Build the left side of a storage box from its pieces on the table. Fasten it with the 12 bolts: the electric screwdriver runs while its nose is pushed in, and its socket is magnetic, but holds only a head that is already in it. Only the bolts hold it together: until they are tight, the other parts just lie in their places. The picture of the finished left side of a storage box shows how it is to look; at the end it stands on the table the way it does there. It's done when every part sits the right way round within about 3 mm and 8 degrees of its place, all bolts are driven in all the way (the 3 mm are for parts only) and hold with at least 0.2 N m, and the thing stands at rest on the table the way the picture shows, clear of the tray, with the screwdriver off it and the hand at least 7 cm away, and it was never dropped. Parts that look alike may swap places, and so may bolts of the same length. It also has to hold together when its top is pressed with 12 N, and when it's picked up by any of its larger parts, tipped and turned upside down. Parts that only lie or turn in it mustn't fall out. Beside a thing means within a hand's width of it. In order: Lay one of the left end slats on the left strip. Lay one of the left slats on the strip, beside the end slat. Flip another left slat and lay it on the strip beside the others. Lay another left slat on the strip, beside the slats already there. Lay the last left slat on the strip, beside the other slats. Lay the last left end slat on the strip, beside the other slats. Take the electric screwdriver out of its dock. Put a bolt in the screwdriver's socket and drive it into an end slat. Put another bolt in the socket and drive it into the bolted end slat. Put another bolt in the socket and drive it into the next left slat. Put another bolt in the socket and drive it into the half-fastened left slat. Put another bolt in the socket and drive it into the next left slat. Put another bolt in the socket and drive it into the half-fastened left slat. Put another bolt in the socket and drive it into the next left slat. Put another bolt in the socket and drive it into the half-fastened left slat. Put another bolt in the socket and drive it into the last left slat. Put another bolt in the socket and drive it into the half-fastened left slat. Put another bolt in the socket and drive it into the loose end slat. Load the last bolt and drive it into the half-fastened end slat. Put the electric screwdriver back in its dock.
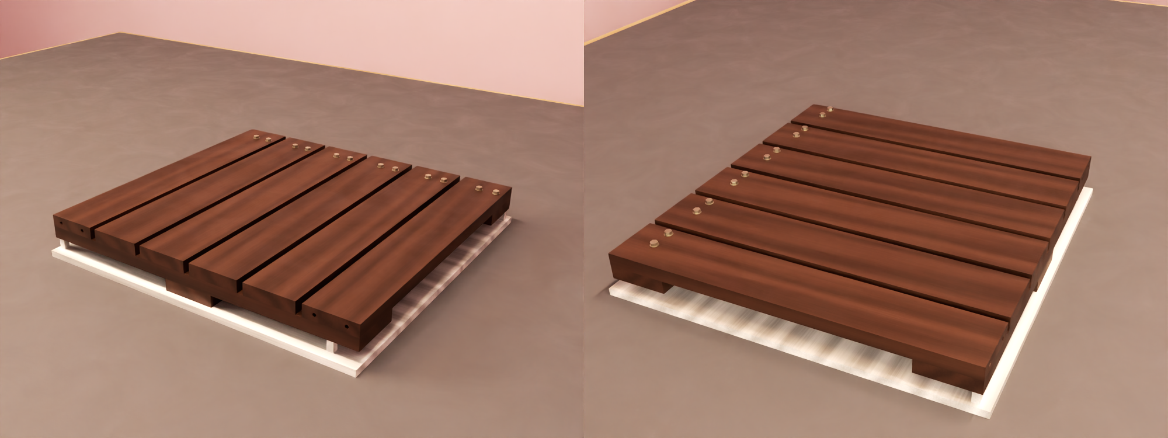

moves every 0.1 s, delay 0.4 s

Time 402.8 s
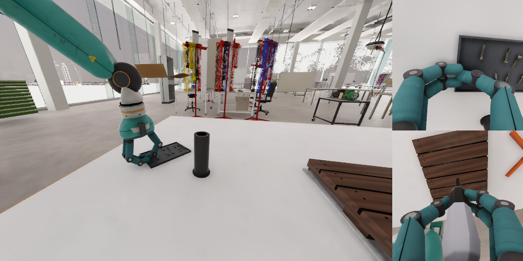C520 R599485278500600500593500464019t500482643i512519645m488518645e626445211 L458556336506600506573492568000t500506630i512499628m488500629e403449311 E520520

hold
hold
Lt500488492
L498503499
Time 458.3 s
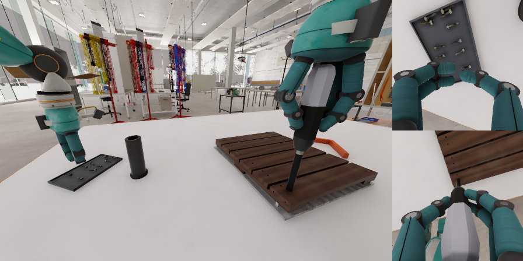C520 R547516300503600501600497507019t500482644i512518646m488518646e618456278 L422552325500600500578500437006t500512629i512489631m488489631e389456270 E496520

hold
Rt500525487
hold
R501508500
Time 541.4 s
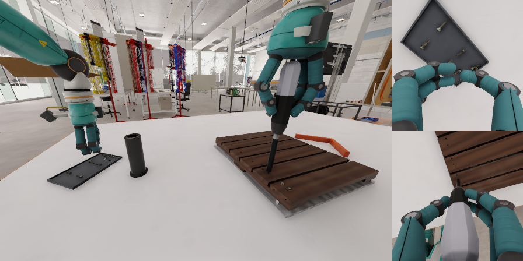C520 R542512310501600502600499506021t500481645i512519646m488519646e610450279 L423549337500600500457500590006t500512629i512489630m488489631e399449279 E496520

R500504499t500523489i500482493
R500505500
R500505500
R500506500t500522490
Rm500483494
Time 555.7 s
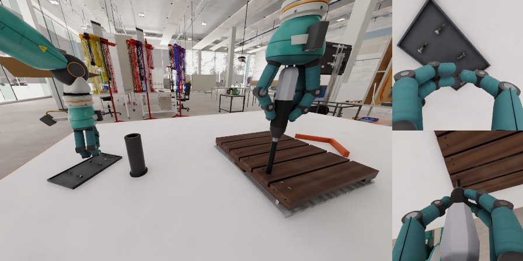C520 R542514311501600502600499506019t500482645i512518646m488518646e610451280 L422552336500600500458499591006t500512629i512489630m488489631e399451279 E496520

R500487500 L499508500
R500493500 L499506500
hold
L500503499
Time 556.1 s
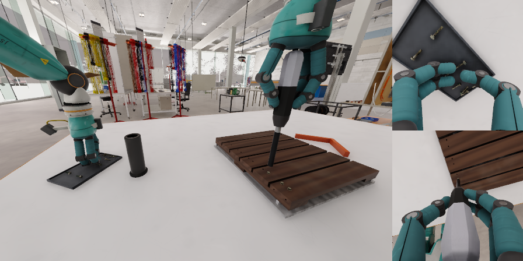C520 R542507310501600502600499506019t500482645i512518646m488518646e610449279 L421558336500600500458500591006t500512629i512489630m488489631e399454280 E496520

hold
hold
hold
hold
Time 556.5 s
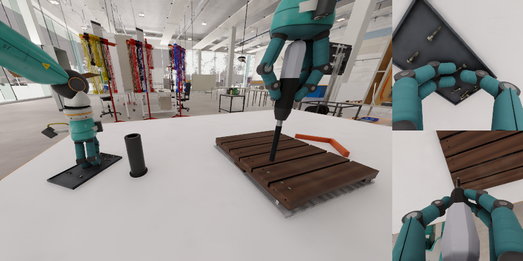C520 R542504310501600501600499506019t500482645i512518646m488518646e610447279 L420560336500600500457500591006t500512629i512489630m488489630e399456280 E496520

Lm500499501
Lm500499502
Lt500496500i500504500m500503501
Lt500495500i500505500m500504501
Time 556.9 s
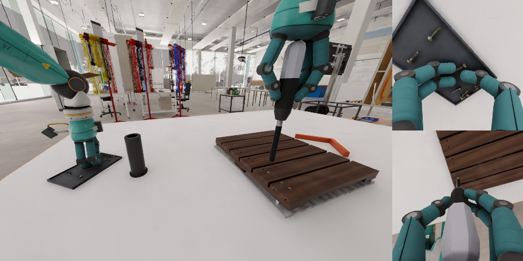C520 R542504310501600501600499506019t500482645i512518646m488518646e610448279 L420560336500600500458500591006t500512629i512489630m488490630e399456280 E496520

Li500505500m500504501
Lt500496500i500504500m500503501
R500499500 Lt500499499i500501499m500501500
Lt500495497i500504498m500503498
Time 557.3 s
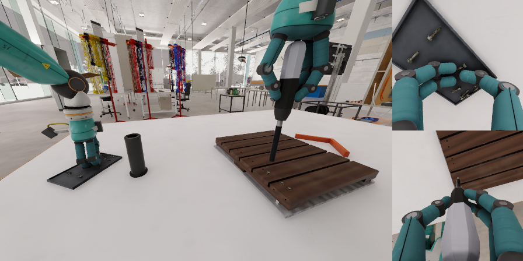C520 R542505310501600501600499506019t500482645i512518646m488518646e609448279 L420560336500600500458500591002t500511629i512491630m488492630e399456280 E496520

Lt500491494i500507496m500507496
Lt500490494i500508496m500508496
Lt500493496i500506497m500505498
L500499500t500496497i500504498m500502499
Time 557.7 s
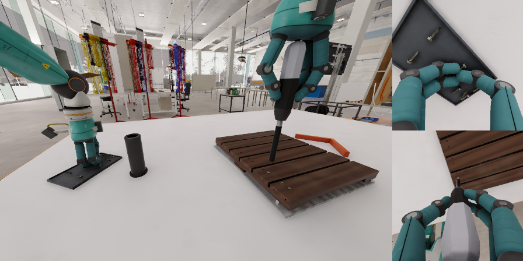C520 R542504310501600501600499506019t500482645i512518646m488518646e610448279 L420560336500600500458500591000t500507629i512495630m488496630e399456280 E496520

L500497500i500505498
L500492500t500495497m500503499
L499489500m500504498
L499488500i500505497
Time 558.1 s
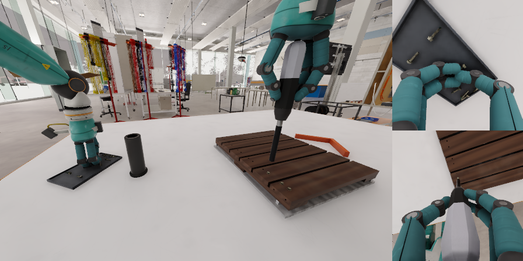C520 R542504310501600501600499506019t500482645i512518646m488518646e610448279 L420560336500600500458500591000t500505628i512496630m488498629e399456280 E496520

L500488500
L501490500t500494496
L500494500i500506497
Lt500493496m500504498
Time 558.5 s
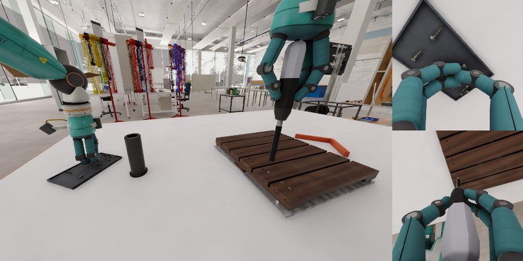C520 R542504310501600501600499506019t500482645i512518646m488518646e610447279 L420557336500600500458499591000t500505629i512496630m488498629e399454280 E496520

L500499500
hold
Lt500494496i500505497
Lt500495496m500503498
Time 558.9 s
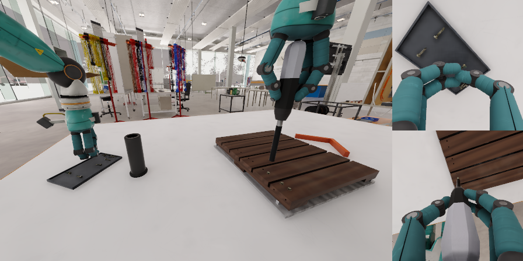C520 R542504310501600501600499506019t500482645i512518646m488518646e610448279 L420553336500600500458499591000t500505629i512496630m488498629e398452279 E496520

hold
hold
hold
Lm500504498
Lt500494496
hold
Lt500495496
Lm500503498
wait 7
L502497499
L505493498
L509485495
L513478493
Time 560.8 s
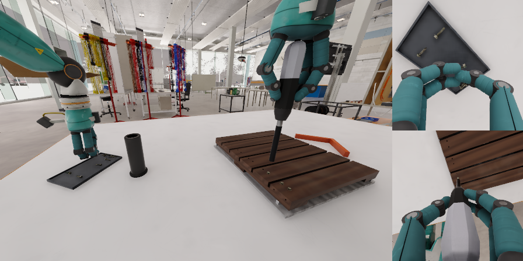C520 R542504310501600501600499506019t500482645i512518646m488518646e610448279 L420553336500600500458500591000t500505629i512496630m488498630e398451279 E496520

L517471491
L521467490
L523463488e504473492
L524461487
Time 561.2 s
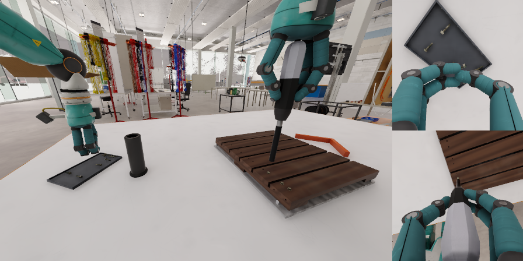C520 R542505310501600501600499506019t500482645i512518646m488518646e610448279 L423548334500600501458499591000t500505629i512496630m488498630e398449278 E496520

L525461487500502499500
L524469485499504499500
L523470488500511497500
L522477488501520494500
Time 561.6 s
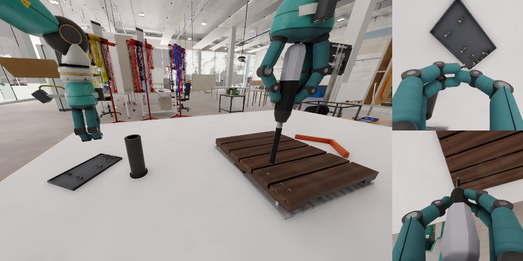C520 R542505310501600502600499506019t500482645i512518646m488518646e609448278 L432534330499600501458499591000t500505629i512496630m488498630e398440275 E496520

L520486488503531492500
L519493489505539490500
L519498489506544489500e485510492
Re500501501 L519500490509545488500
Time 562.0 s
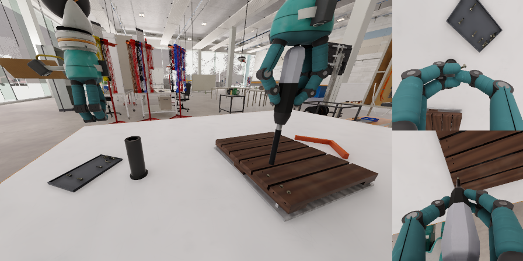C520 R541508315501600501600499507019t500482645i512518646m488518646e609449284 L442522327503600501468500595000t500505629i512496630m488498630e398433274 E496520

L519501489511546488500
Ri500476490 L520496489514546488500
R499500499499500502500 L519502487516544489500e486514494
R498499498499499506500e507501495 L518502488518544489500
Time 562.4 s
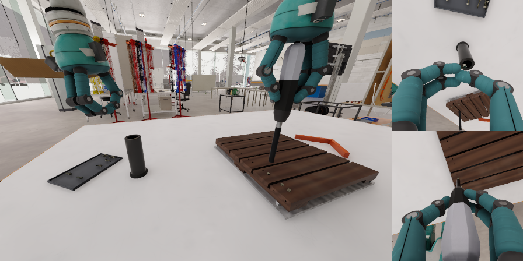C520 R542506310501600501600499506019t500482645i512518646m488518646e610448279 L452518319519598502527493596000t500505629i512496630m488498630e393432267 E496520

R496497497499498511500 L519501489520543489500e488515494
R494499494498497516500 L519504487521542490500m500504498
R492492494499496522500 L521496490525541489500
R492497491498496525500 L520504488524539490500
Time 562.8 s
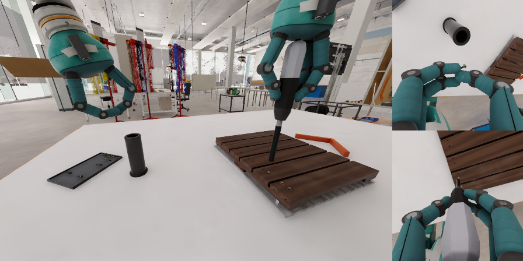C520 R542504310498600501600501506019t500482645i512518646m488518646e610446278 L461516314538593504577466554000t500505629i512496630m488498630e386439265 E496520

R491496492499496526500 L522507488523533491500
R490495493499496526500 L525511487519526493500m500503498
R490496492499496526500 L528517484513517495500e507510511
R490497492500496525500 L531521483507509497500
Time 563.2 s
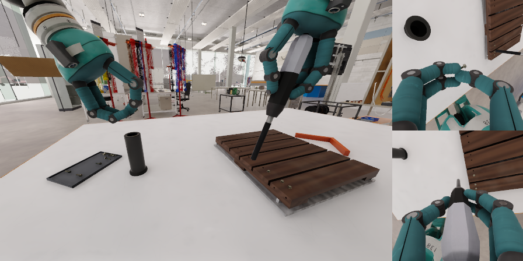C520 R538502308472596498595528511018t500482645i512518646m488518646e617448272 L470516309554584504583446487000t500505629i512496630m488498630e381445263 E496520

R490499494500497520500 L529522484503504498500
R489503495499498515500 L525523486
R489504496500499510500 L518516490
R490506497500499505500 L511510494
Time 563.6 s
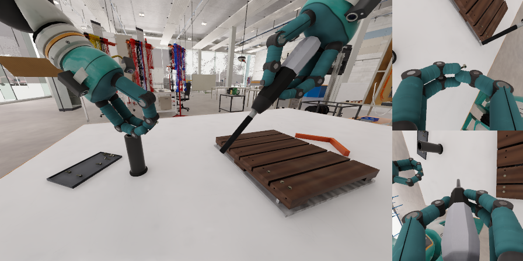C520 R533500304438578495577562516018t500483645i512518646m488518646e626452261 L481521303563577504567448448000t500505629i512496630m488498630e381452265 E496520

R493504498 L505504497
R495503499
L500500500
hold
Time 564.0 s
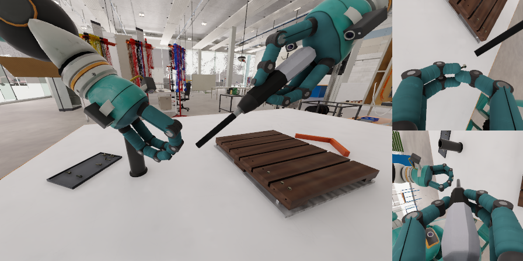C520 R528502302424565493563576518018t500483645i512518646m488518646e629456258 L491530297565576504565447446000t500505629i512496630m488498630e388455272 E496520

R500500500
hold
hold
hold
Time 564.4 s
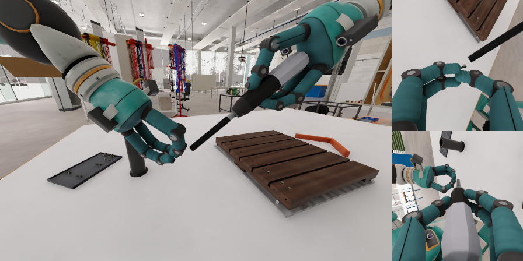C520 R526503302424564492562576518018t500483645i512518646m488518646e628457259 L492531297564576504566448446000t500505629i512496630m488498630e389455273 E496520

hold
hold
hold
hold
Ri500476489
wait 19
R500499500
R499498499
R497497499501501500500
R496496499
R496496499
R496497499
R497498499 L500499500
R497499499
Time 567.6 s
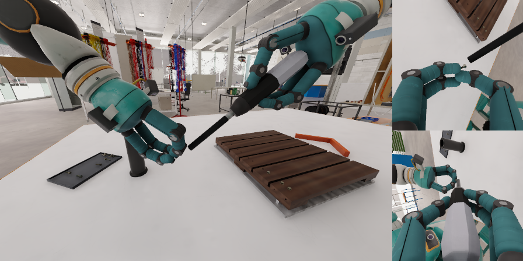C520 R525503302424564493562576518018t500483645i512518646m488518646e628457259 L492531297564576504566448446000t500505629i512496630m488498630e389455273 E496520

R498500499
R498501499500501500500
R498502500499502500500m500476489
R499501500496503500500
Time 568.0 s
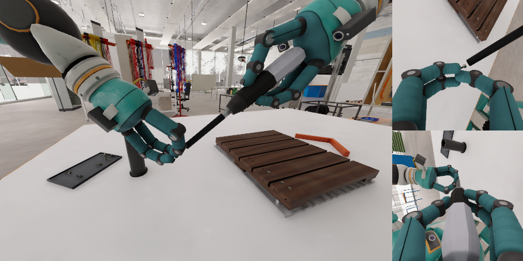C520 R523502301424564494562576518018t500483645i512518646m488518646e627457260 L492531297564576504566448446000t500505629i512496630m488498630e389455273 E496520

R499501500492507500500
R498501500488510499500
R499500500484513499500
R499500500481516498500
